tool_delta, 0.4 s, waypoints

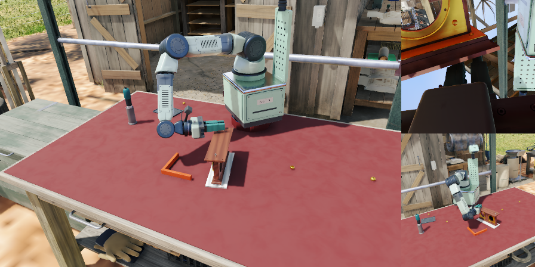R 42 608 1108, 100 4 9, -9 1 100, 12. Camera 760, -3 50 87, 100 7 0

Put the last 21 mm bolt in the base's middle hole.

R475512471519511501505
